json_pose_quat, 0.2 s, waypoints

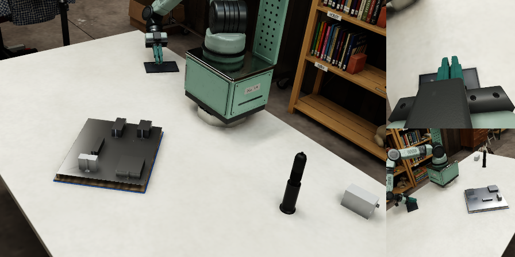R 15 -409 820, 32 72 -61, 91 -42 -1, 6. Camera 1040 1032 1687, -54 -62 -57, -78 62 7
{"arm": {"position": [0.015, -0.409, 0.820], "rotation": [0.242, -0.756, -0.483, -0.369], "gripper": 0.006}}

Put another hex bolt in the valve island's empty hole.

{"arm": {"position": [0.061, -0.400, 0.830], "rotation": [0.216, -0.776, -0.483, -0.343], "gripper": 0.011}}
